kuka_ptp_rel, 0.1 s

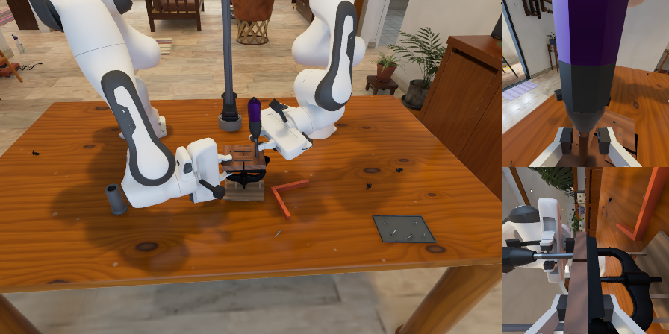R joints 1 37 18 124 79 82 -68, 446 -10 133, -39 92 0, 0 0 -100, 34. L joints 7 0 17 159 132 66 18, 428 77 202, 39 -90 -17, -91 -41 5, 28. Camera 1118 3 669, -78 6 -63, 7 100 1

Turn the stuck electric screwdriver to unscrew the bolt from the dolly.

R: GRIP(0.0)
